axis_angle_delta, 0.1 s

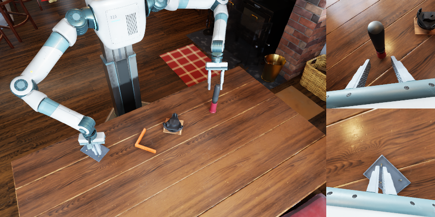R 508 -402 38, -1 0 -100, -43 -90 0, 9. L 508 412 154, 43 -25 -87, -49 -87 0, 64. Base. Camera 1318 -409 1220, -58 31 -75, 49 87 -2

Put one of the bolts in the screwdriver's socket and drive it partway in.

right position: 0.0 0.0 0.0; gripper: 1.0
left position: 0.8 -0.5 -0.4
base: 0.0 0.0 0.0
